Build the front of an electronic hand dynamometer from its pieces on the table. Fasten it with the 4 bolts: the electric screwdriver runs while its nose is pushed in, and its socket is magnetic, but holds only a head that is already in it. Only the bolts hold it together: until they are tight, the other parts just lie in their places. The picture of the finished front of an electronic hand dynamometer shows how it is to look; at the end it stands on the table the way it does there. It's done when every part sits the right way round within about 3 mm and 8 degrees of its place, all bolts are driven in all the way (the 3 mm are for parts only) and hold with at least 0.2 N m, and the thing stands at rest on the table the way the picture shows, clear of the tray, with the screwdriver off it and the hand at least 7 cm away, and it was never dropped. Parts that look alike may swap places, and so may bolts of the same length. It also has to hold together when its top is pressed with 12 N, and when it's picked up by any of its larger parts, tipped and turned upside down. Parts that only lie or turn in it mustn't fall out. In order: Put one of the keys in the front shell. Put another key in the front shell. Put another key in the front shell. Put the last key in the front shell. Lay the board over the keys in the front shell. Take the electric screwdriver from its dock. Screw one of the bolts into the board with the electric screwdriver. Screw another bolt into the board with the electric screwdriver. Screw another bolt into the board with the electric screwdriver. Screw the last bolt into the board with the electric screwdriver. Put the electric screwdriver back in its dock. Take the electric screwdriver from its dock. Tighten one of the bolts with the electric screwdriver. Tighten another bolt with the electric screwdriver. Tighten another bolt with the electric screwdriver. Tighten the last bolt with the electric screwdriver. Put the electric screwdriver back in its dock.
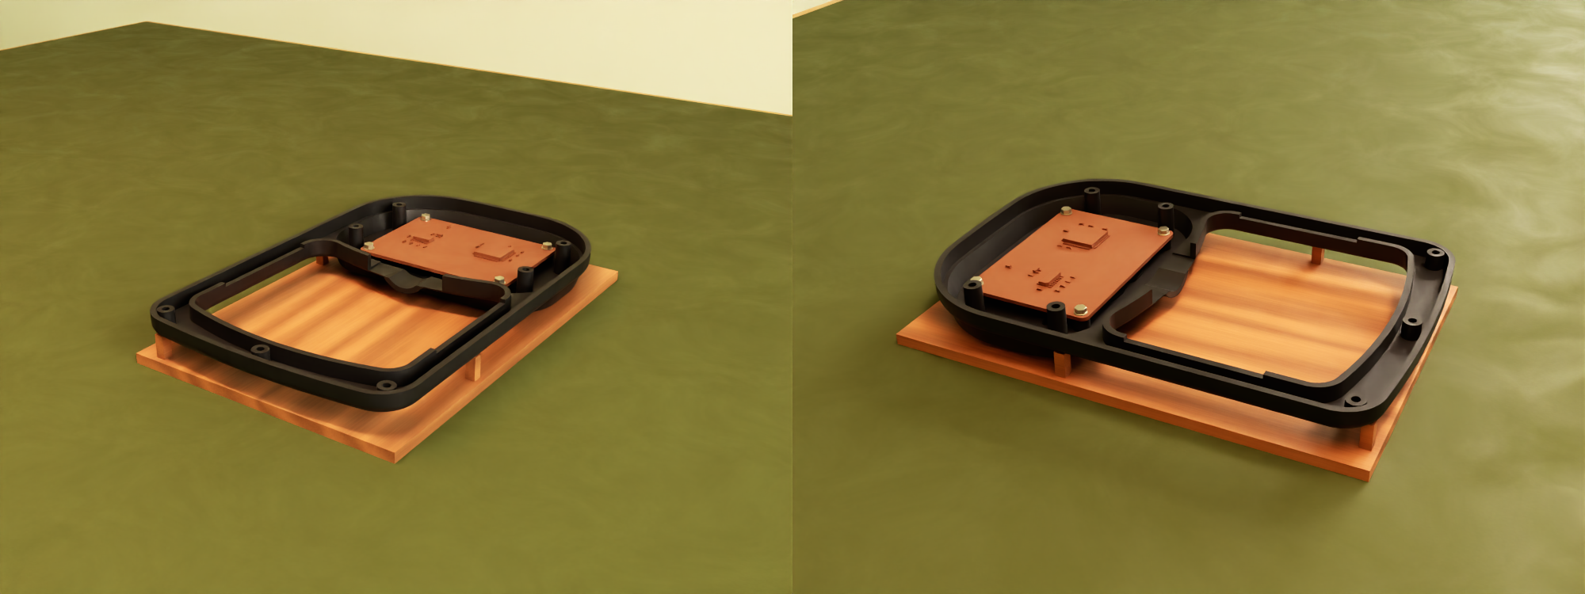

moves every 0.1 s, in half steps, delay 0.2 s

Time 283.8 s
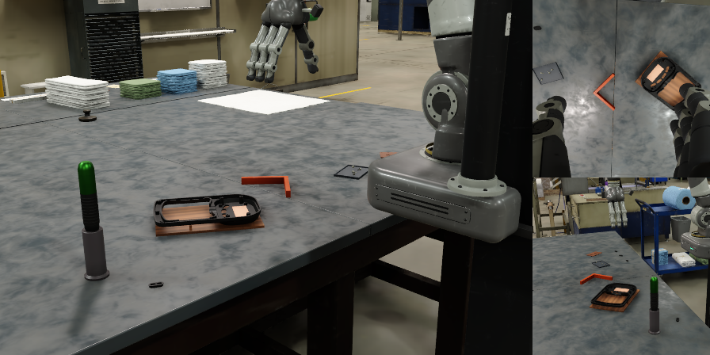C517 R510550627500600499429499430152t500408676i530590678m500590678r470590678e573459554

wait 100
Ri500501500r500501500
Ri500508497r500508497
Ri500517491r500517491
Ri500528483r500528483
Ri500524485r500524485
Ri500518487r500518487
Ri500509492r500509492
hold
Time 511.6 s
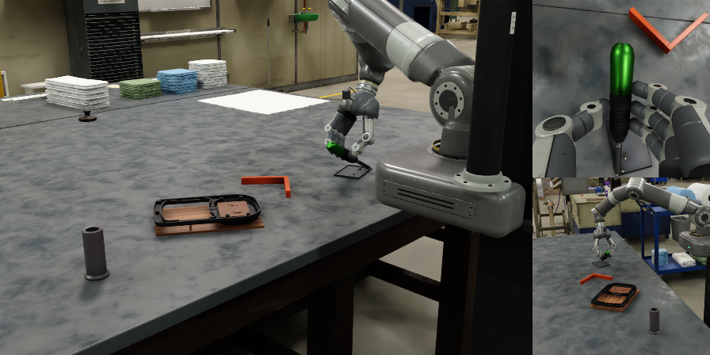C517 R553615676463587467428497570024t500474675i530521678m500522678r470522678e549512615

R502502500502502500500
R498504500490490482500
R495506503484484473500t500522491
R494508501483484471500e475544507
R494510501483484471500i500488496
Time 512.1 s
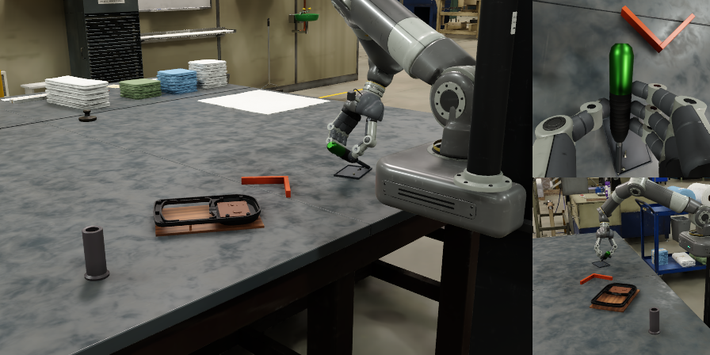C517 R553615676460587473431490572024t500474675i530521678m500521678r470522678e548509614

R494510501486486472500
R495506497495494485500
R498500492505502503500
R503492495512510518500
R508488498514514526500
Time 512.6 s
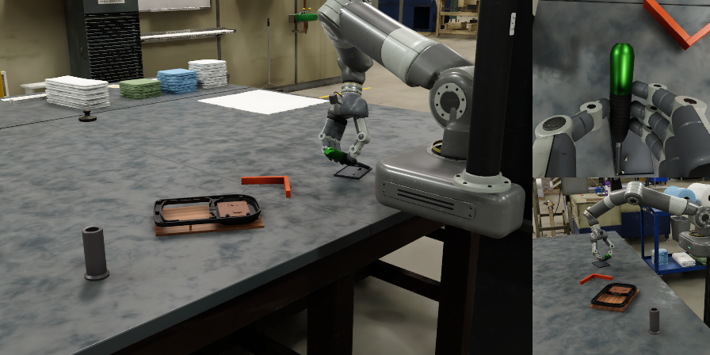C517 R551618675485590458423516562024t500474675i530521678m500522678r470522678e543518615

R510488500515516530500
R508488498515518530500e521464493
R508490498516518527500
R508494498516518527500
R508496500512514520500
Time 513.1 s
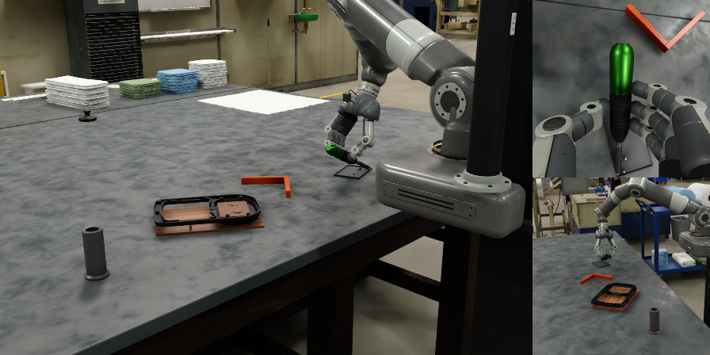C517 R552616675460588474431490572024t500474675i530521678m500522678r470522678e547508612

R506498501508508510500
R502500502505504505500
R504500501503506505500
R506500501509510512500
R506502499514512515500
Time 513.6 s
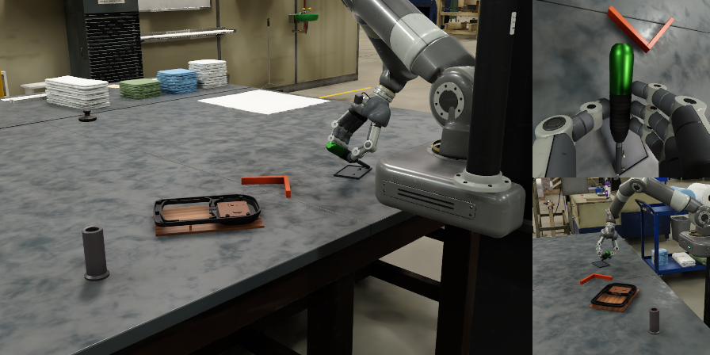C517 R553615676444582489442471576024t500474675i530521678m500522678r470522678e551503611

R504502499504502501500
R500502500490490484500
R495506503482484473500e467528499
R495506503481484471500
R497508503483484469500
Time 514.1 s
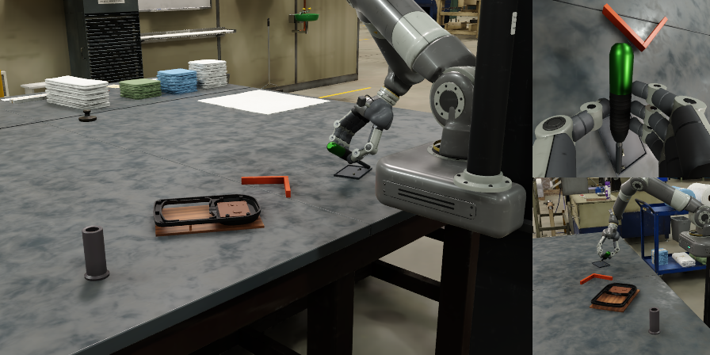C517 R553615675443582493444468576024t500474675i530521678m500522678r470522678e552502611

R497508503485484470500
R496506501489490480500
R498502498494494489500
R498496498495496495500
R495494495495498495500
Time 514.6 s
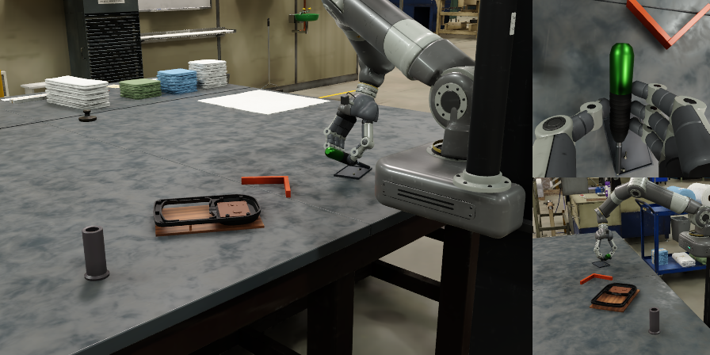C517 R552618675467591474429494570024t500474675i530521678m500522678r470522678e544509611

R492492493495498497500
R492488493496500501500
R494484493495500505500
R494482493492500508500
R493482495493500506500
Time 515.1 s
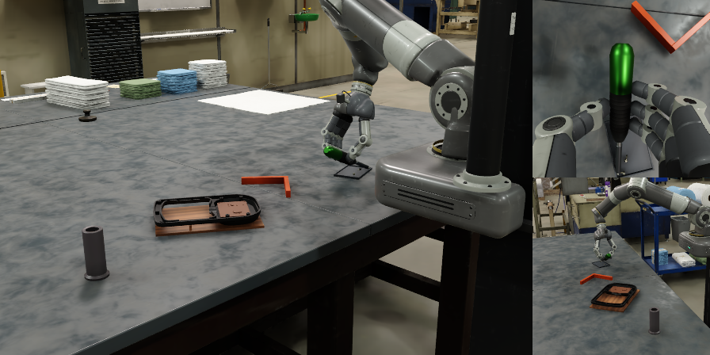C517 R550616674470590470427499569024t500474675i530521678m500522678r470522678e543510611

R495486497495500505500
R497492497497500503500
hold
hold
hold
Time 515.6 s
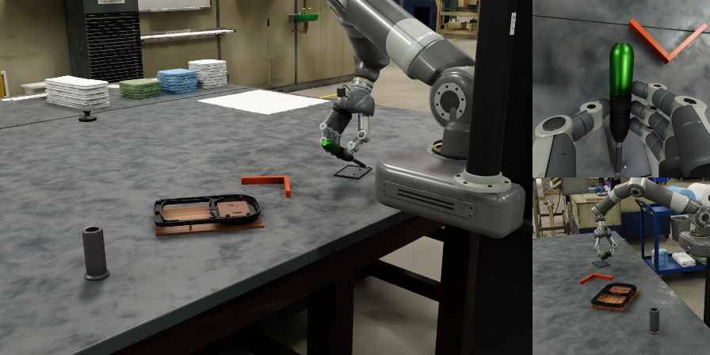C517 R549613672466587465427499569024t500474675i530521678m500522678r470522678e546508612

hold
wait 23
Rr500486495
hold
hold
hold
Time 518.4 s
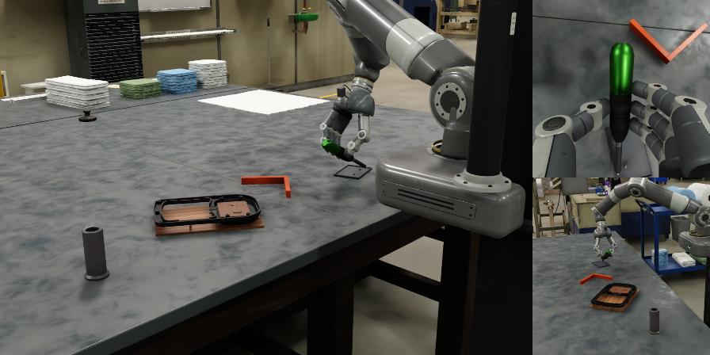C517 R549613672466587465427499569024t500474675i530521678m500522678r470522678e546509612

hold
hold
hold
hold
hold
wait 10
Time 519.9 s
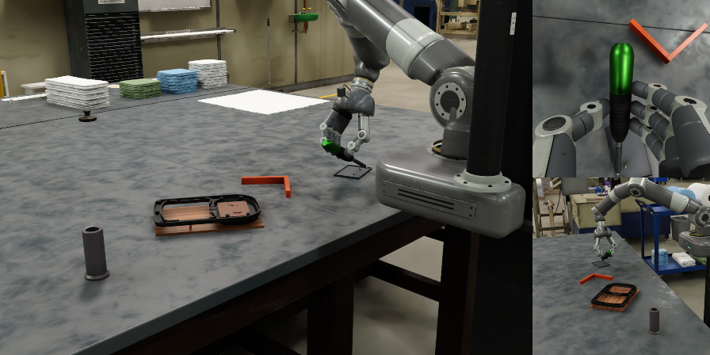C517 R549613672466587465427499569024t500474675i530521678m500522678r470522678e546509612

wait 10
R501498494500496500500
R499498488500492500500e493498495
R500498480500490500500m500489496
R500498471500484500500
R500496461498478500500
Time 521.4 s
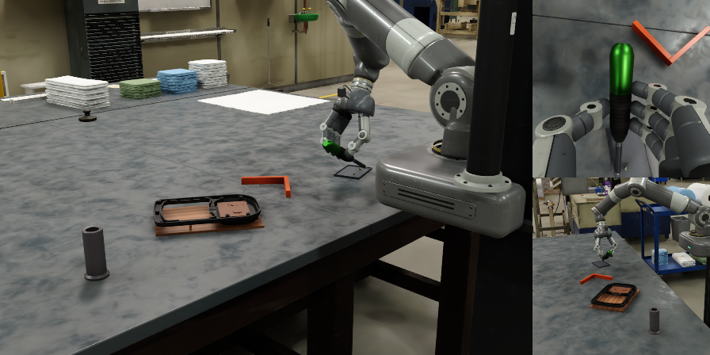C517 R549613671467587464425499567024t500474675i530521678m500522678r470522678e546508612

R502494454498476500500
R502498453498474500500
R502500454498472500500
R502500463498474500500e488492484
R503500469498480498500
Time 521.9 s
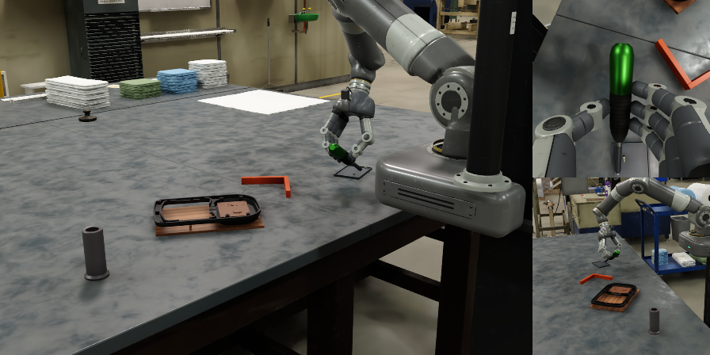C517 R550613658475586456412499548024t500474675i530521678m500522678r470522678e544502606

R501500475498484498500
R502500481498488500500
R502500489500494500500
R500500498
hold
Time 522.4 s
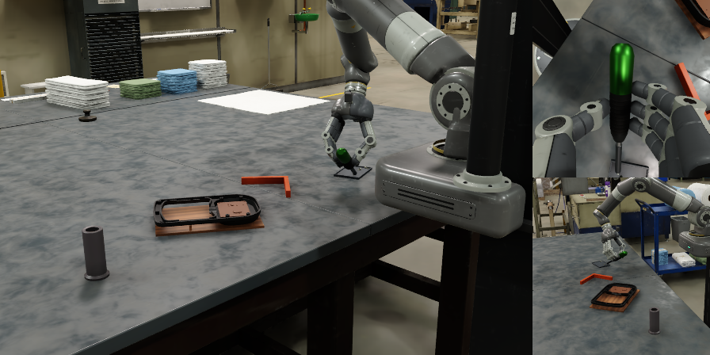C517 R550613651483586452406500534024t500474675i530521678m500522678r470522678e542501603

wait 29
Rm500489497
hold
hold
hold
hold
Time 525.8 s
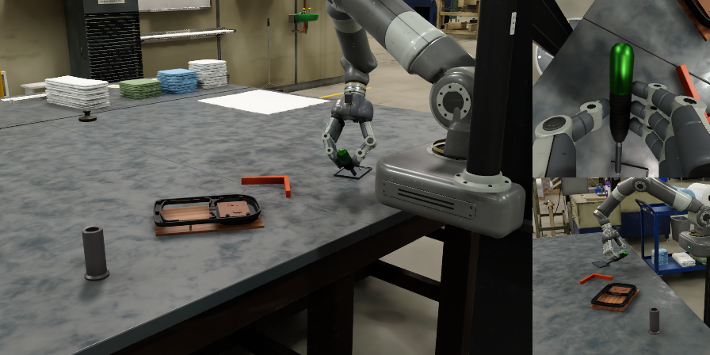C517 R550613651483586452406500533024t500474675i530521678m500522678r470522678e542501603

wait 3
R499500504500502500500
R496500509
R495502513500504500500
R495504515500506500500
R497504515
R499502513
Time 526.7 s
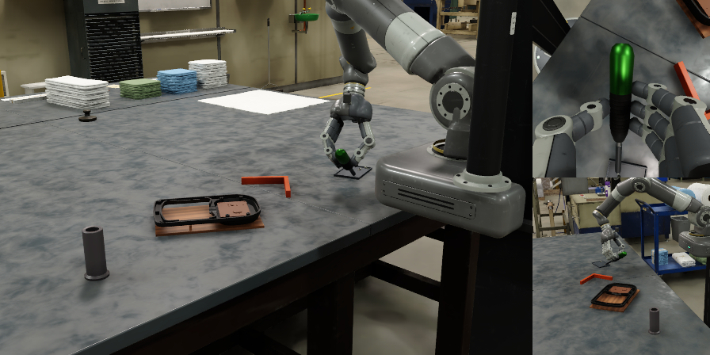C517 R549614653482586452406500534024t500474675i530521678m500522678r470522678e542502604

R502502508
R502500508
R502500508
R502500508
R502498508
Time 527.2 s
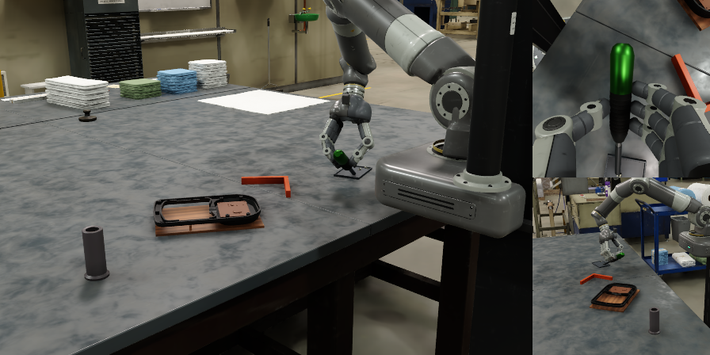C517 R549615656482586453407500536024t500474675i530521678m500522678r470522678e542504606

R500498510
R500498510
R500498510
R502498510
R503500512
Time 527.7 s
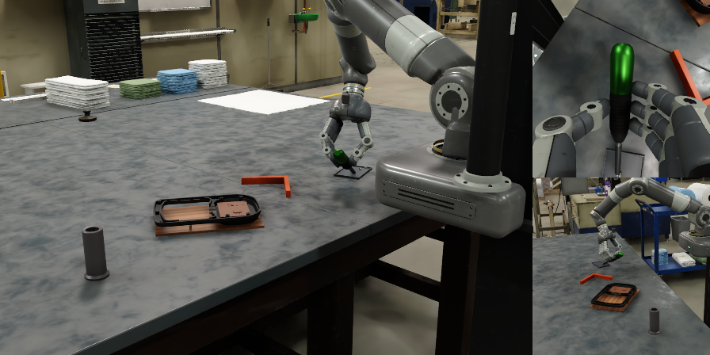C517 R549615659482586453407500536024t500474675i530521678m500522678r470522678e543505608

R503500514
R501498516
R501498516
R501498516
R503498516
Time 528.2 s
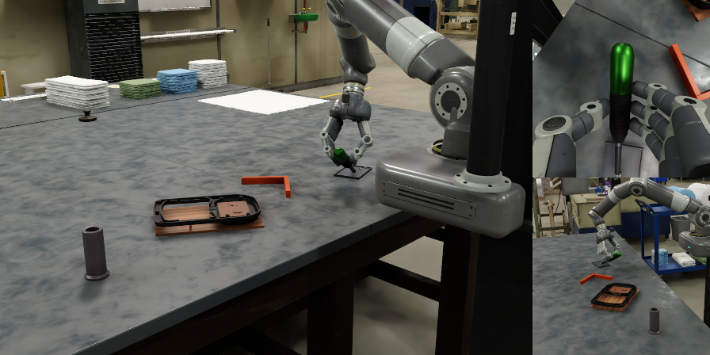C517 R550615662482586453407500536024t500474675i530521678m500522678r470522678e545507610

R503498516
R503500516e502514510
R503500516
R503498514
R503498514
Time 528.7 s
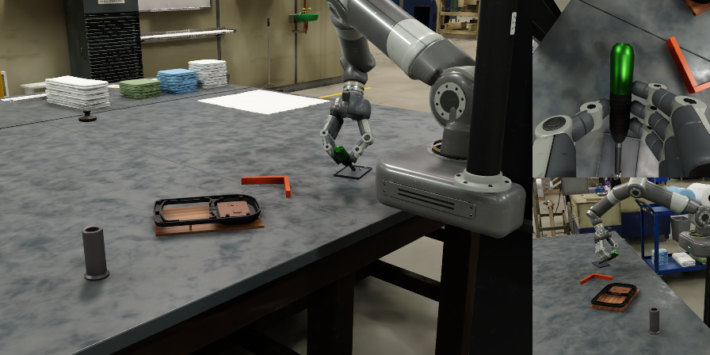C517 R551615667482586453407500536024t500474675i530521678m500522678r470522678e546510613

R501500514
R501500516
R503498516
R503498514
R501498514
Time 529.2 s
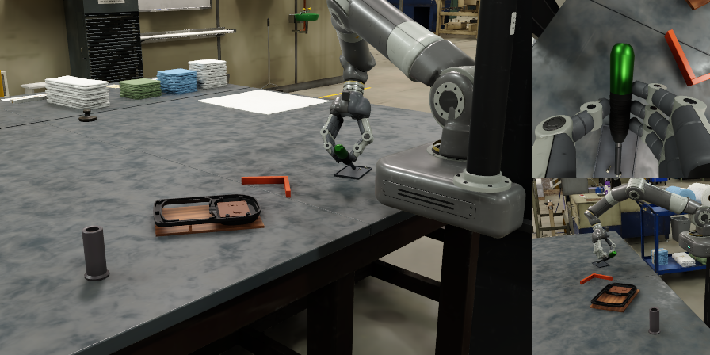C517 R551615671482586453407500536024t500474675i530521678m500522678r470522678e548513616

R501498514
R503500512
R502500510
R502498510
R502498510
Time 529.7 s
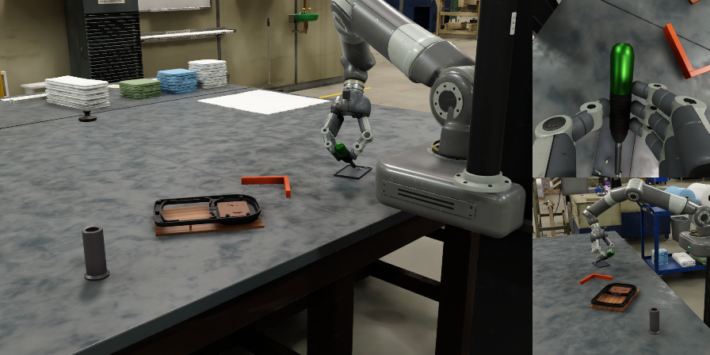C517 R552615675482586453407500536024t500474675i530521678m500522678r470522678e550515618

hold
R503500505501504506500
R505498503505510515500
R509498502509512521500m500488496
R511500502509514523500
